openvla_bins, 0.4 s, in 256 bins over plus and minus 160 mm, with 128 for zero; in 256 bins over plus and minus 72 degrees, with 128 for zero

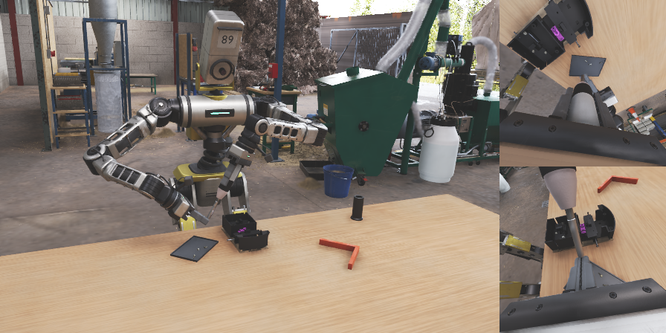R -149 175 1366, 71 54 44, 37 25 -90, 1. L -72 50 1359, -46 88 8, -34 -9 -93, 36. Base. Camera 643, 3 -96 -28

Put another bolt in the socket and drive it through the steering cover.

128 128 128 128 128 128 0 128 128 128 132 121 127 61 128 128 128
